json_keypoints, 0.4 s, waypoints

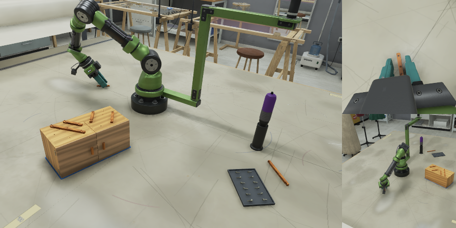R -27 -310 778, -38 43 -82, 75 66 0, 29. Camera 879 607 1348, -75 -42 -51, -52 85 6
{"arm": {"points": [18.9, -361.3, 876.2, -45.2, -326.4, 777.8, -8.3, -293.6, 777.8]}}

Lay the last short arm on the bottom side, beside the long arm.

{"arm": {"points": [18.4, -360.8, 874.8, -43.0, -324.5, 775.9, -10.7, -295.8, 775.9]}}
